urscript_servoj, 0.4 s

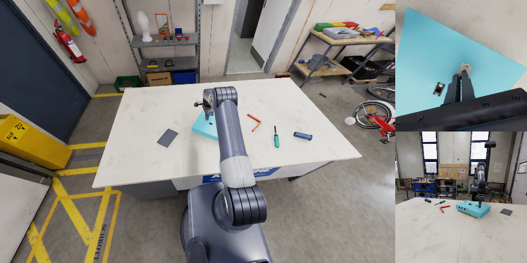R joints 0 77 43 0 60 79, 686 4 80, -1 0 -100, 98 19 0, 6. Torso joints 586. Base. Head -6 54. Camera 15 146 842, 58 -6 -81, -10 -99 0
servoj([-0.0046, 1.3366, 0.7482, 0.0021, 1.0552, 1.3868])
rq_move(241)
set_torso([0.586])
set_base([0.000, 0.000, 0.0000])
set_head([-0.1031, 0.9414])

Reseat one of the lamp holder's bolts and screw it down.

servoj([-0.0043, 1.3334, 0.7548, 0.0005, 1.0442, 1.3872])
rq_move(205)
